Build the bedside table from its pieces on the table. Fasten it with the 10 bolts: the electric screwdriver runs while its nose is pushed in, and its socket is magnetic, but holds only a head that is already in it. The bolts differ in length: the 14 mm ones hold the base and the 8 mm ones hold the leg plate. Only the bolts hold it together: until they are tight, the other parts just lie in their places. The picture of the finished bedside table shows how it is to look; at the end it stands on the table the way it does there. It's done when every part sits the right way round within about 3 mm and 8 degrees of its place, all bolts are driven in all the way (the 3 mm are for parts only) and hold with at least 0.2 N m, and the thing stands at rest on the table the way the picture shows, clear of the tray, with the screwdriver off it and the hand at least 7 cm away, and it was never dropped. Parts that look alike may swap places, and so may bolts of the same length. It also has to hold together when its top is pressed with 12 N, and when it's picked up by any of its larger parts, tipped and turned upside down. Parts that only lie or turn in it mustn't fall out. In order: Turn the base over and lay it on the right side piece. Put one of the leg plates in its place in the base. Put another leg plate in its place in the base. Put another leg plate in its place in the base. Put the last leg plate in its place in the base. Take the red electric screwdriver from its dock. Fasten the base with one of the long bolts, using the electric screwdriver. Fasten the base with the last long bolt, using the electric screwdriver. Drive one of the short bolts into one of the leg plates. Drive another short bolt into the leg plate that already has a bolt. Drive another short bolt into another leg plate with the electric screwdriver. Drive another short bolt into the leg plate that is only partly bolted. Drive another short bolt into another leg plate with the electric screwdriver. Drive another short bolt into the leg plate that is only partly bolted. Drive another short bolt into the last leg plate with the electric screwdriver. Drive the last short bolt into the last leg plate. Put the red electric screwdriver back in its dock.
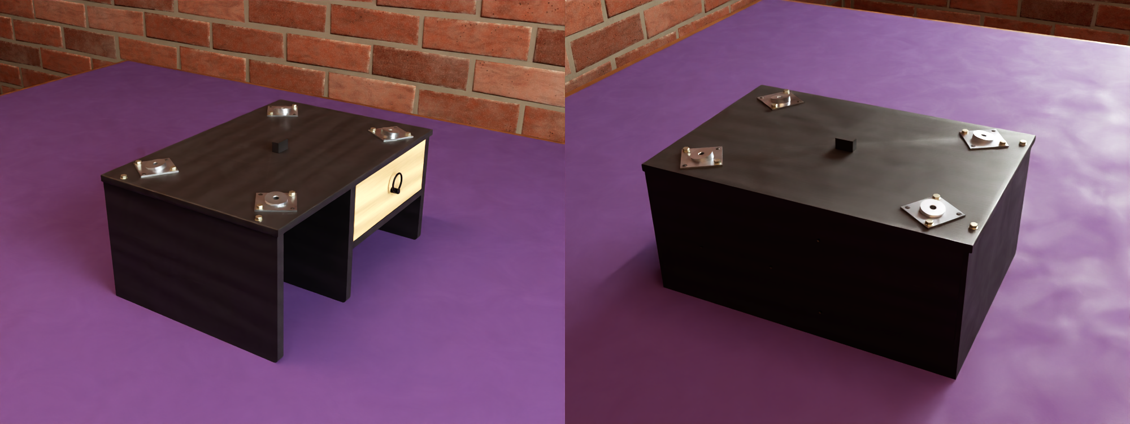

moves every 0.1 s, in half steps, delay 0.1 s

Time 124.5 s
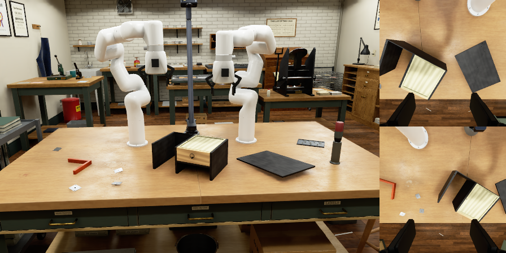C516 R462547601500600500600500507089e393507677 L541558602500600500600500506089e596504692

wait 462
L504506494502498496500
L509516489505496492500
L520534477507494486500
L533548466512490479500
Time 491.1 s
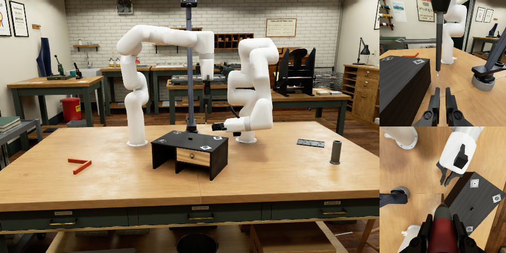C516 R520557626501600497511497401036e422502668 L535605624406519528528496596010e584504663

R418488444 L569512457544482471500
R416492440 L567510457550480470500
R418498444 L567510461551478468500
R414502441502500502500 L571512465549474468500
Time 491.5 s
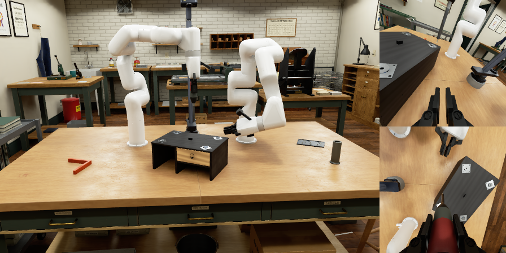C516 R503554614502600498511497401036e412502671 L549607616407529524512462592010e586505661

R414502441 L572512469548472470500
R416506444 L574514475548472472500
R416508442e472506504 L576514480548468472500
R414510439502502500500 L575514484546466471500
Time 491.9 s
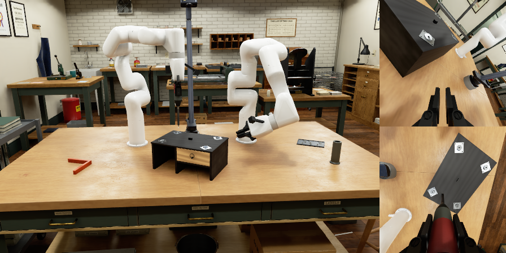C516 R485555601501600498511498401036e406503673 L565610609411542519482431570010e588505660

R416512442 L579514490546464473500
R418516444 L583514496546462473500
R431520455500500500500 L582512498544460475500
R448520466 L580512500542460477500
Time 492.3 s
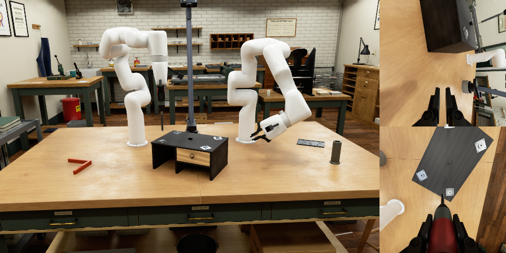C516 R466558588501600499510499401036e402504673 L583613606417554512452419533010e590505661

R471516480 L578512508542460477500
R489512489500500500500 L579512512542456477503
R498506496 L581512514540454479503
L581512518538454481503
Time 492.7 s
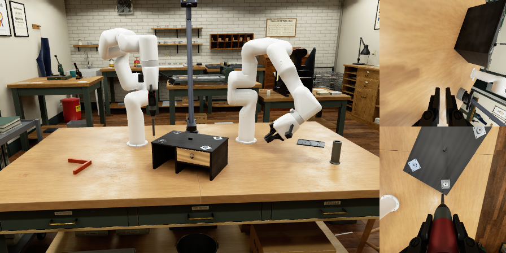C516 R458563582502600500510500401036e402504673 L603616608425566505434427482012e592505662

R500498500 L582514524538450481494
L576514530535450483500
L574512536533448482500
L573508540531448482500
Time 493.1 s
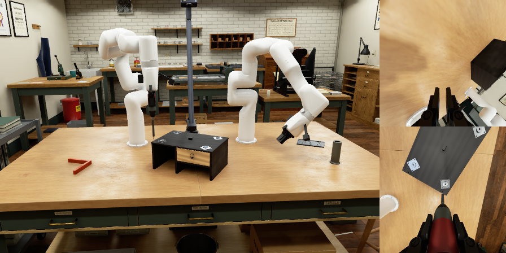C516 R458563582502600500510500401036e401504673 L618619613433574499438444445007e594505663

L569510545531446484500
L564512551529444486500
L562512555527444486500
L562512557525444488500
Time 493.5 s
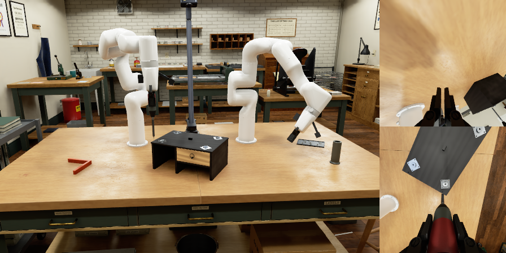C516 R458563582502600500510500401036e401504673 L634621623444583492464467413005e595504670

L560512561525442490500
L557510564523440490500
L551510564521440490500
L551512568519438491500e500500552
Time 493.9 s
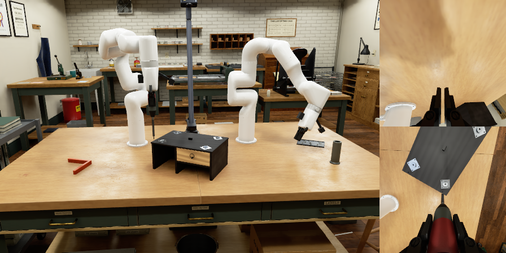C516 R458563582502600500510500401036e401504673 L647623636456589486504486401005e596503677

L545512570517440493500
L542512575515438493500
L535514571511442493500
L531518567510444495500
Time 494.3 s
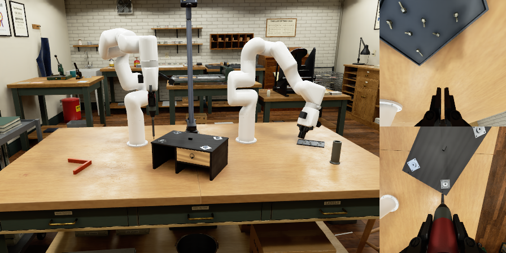C516 R458563582502600500510500401036e401504673 L658626654471593479554497416005e595503690

L521520548508458497500
L510522529506474498500
L503522514502488498500
L498518502
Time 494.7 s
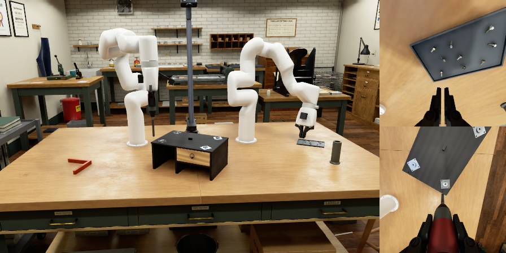C516 R458563582502600500510500401036e401504673 L662630663479595476574500433005e595503688

hold
L498504498500500500500
hold
hold
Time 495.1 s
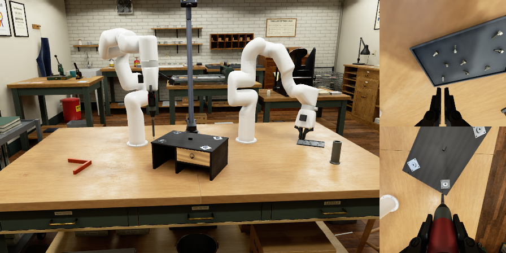C516 R458563582502600500510500401036e401504673 L662633663479595476575500434005e596503684

hold
hold
hold
hold
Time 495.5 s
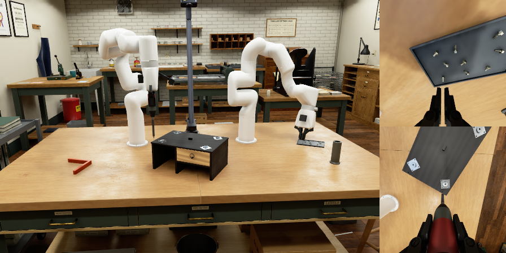C516 R458563582502600500510500401036e401504673 L662633663479595476575500434005e596503683

hold
hold
hold
hold
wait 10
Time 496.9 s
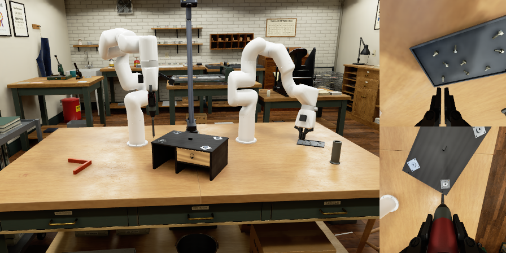C516 R458563582502600500510500401036e401504673 L662633663479595476575500434005e596503683

hold
hold
hold
hold
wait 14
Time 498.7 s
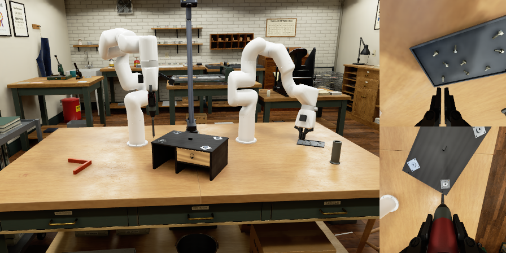C516 R458563582502600500510500401036e401504673 L662633663479595476575500434005e596503684

hold
hold
hold
hold
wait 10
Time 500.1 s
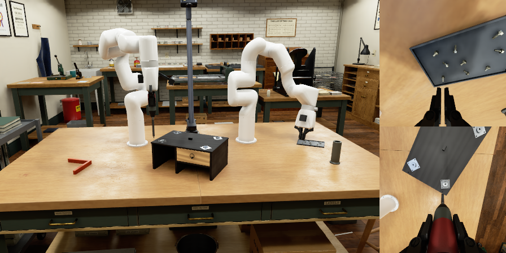C516 R458563582502600500510500401036e401504673 L662633663479595476575500434005e596503684

hold
hold
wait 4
L500502500
R502502500 L498510496
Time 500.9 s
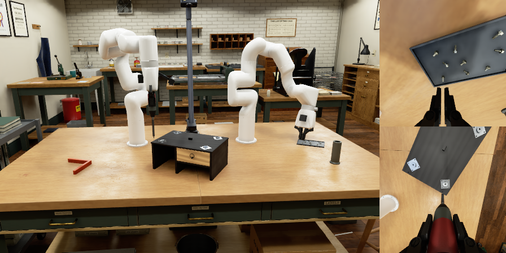C516 R458563582502600500510500401036e401504673 L662633663479595476575500434005e596503684

R504506502 L498516496
R504510502 L500516496
R504508500 L500514498500502500500
R502506498 L498512500
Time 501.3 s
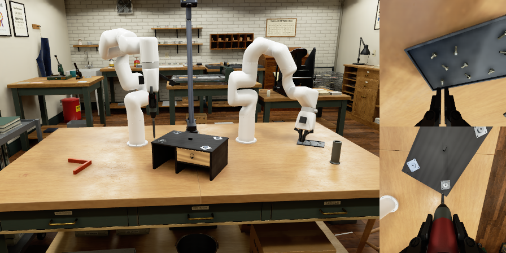C516 R459565583502600500510500401036e402504673 L662636662479595476575500434005e598503675

L500508502
R496500500 L502506502502500498500
R496500500 L502504502504500496500
R498500498 L504502506504500496500
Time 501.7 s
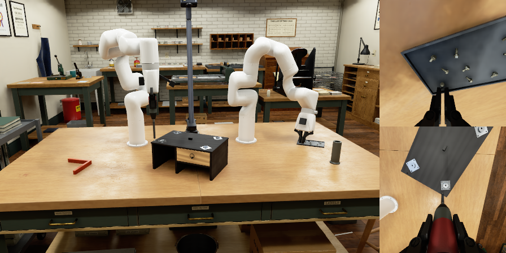C516 R459566583502600500510500401036e401504673 L662637663480595478575500433005e599504670

R502498496 L508502507504500494500
R504498500 L506504504506500494500
R504498504 L504506506506500494500
R502498504 L506504506507500492500
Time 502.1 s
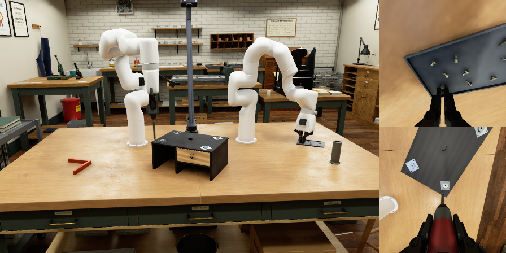C516 R459566583502600500510500400036e402504673 L663638664483597481574500433005e599504670

R498498504 L506502504509500493500
R496498500 L504502504
R496498498 L504502504
R500500496
